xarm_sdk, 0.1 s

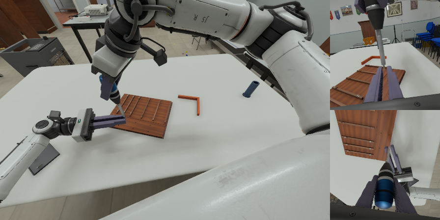R 465 50 256, 29 45 -84, -85 53 -1, 37. L 460 51 103, -8 -99 -13, -100 8 0, 12. Base. Head -20 50. Camera 143 -26 491, 60 -22 -77, -34 -94 0
right.set_servo_cartesian([464.9, 50.1, 256.5, -179.2, 32.6, -121.4])
right.set_gripper_position(247)
left.set_servo_cartesian([460.5, 50.9, 103.1, 179.1, -82.7, -93.8])
left.set_gripper_position(78)
base.move(0.0, 0.0, 0.0)
head.move(-19.9, 50.1)

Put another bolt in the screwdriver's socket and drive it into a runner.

right.set_servo_cartesian([464.6, 48.4, 258.0, -179.2, 32.6, -121.6])
right.set_gripper_position(182)
left.set_servo_cartesian([460.5, 52.4, 103.7, 179.4, -82.7, -94.2])
base.move(0.0, 0.1, 0.0)
